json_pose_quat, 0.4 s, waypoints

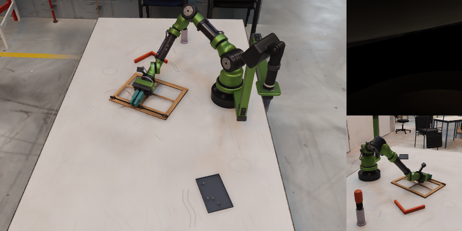R 448 94 34, 40 87 -30, -91 42 1, 11. Camera 219 1229 1043, 3 -72 -69, -100 -4 -1
{"arm": {"position": [0.448, 0.094, 0.034], "rotation": [0.496, -0.432, 0.681, 0.322], "gripper": 0.011}}

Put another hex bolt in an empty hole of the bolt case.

{"arm": {"position": [0.448, 0.094, 0.038]}}
